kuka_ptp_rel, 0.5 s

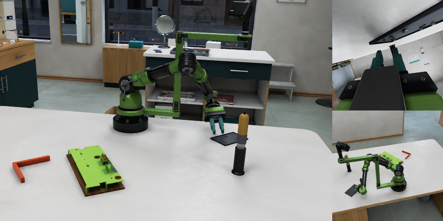R joints -64 62 55 112 -148 129 -64, 68 418 45, 84 21 -50, -17 98 13, 27. Camera 1586 345 612, -95 -10 -31, -12 99 4

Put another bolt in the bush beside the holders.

PTP_REL {A1 0.18, A2 3.19, A3 0.49, A4 -1.30, A5 -3.45, A6 2.97, A7 -1.12}
GRIP(11.1)
